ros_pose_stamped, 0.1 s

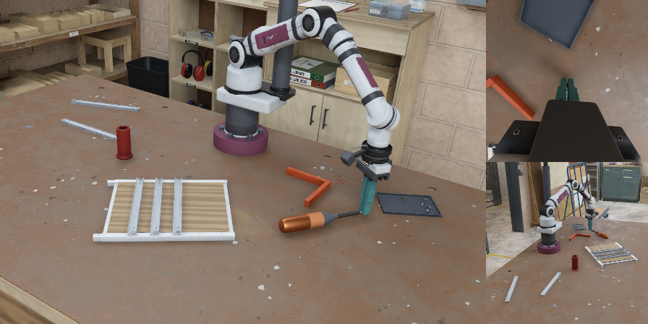R 170 465 27, 0 0 -100, 60 80 0, 2. Camera 1260 738 690, -77 -44 -46, -52 85 6
pose: {position: {x: 0.1695, y: 0.4646, z: 0.0273}, orientation: {x: -0.317, y: -0.949, z: 0.000, w: 0.000}}
gripper: {position: 0.0018}

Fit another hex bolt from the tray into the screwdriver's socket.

pose: {position: {x: 0.1711, y: 0.4631, z: 0.0253}, orientation: {x: -0.317, y: -0.949, z: 0.001, w: -0.001}}
gripper: {position: 0.0000}
